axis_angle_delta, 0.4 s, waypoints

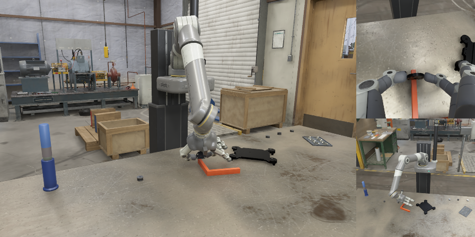R 496 -167 30, -51 35 -79, 41 90 14, 36, tips 0 -31 158, 30 111 168, 0 29 160, -30 111 168. Base. Camera 1325 -763 426, -84 49 -22, 50 86 0

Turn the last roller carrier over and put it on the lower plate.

position: -0.2 0.1 -0.6; rotation: 0.30 0.95 0.00 12.7; gripper: 2.2; thumb: 0.0 0.1 0.0; index: 0.0 0.0 0.0; middle: 0.0 -0.2 0.0; ring: 0.0 0.0 0.0
